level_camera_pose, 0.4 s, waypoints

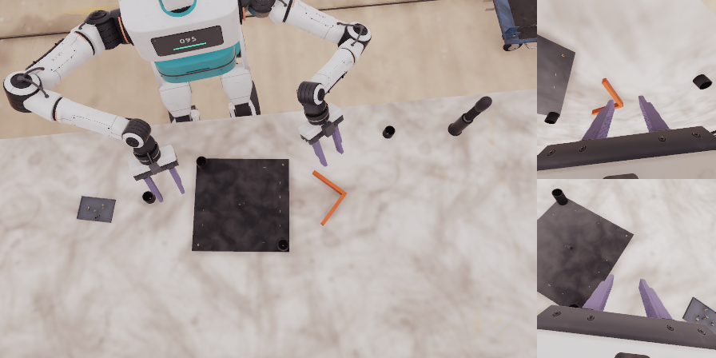R -309 1279 305, 17 89 -42, -93 0 -37, 59. L 193 1280 426, 32 85 -41, 78 1 63, 57. Base. Camera 1375, -1 96 26, 100 1 0
R423820326517589458407500463059 L548820357532585459578501563057 B500500500

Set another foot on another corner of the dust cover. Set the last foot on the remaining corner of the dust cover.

R401824328510590457403500477062 L574819370544588482538500593061
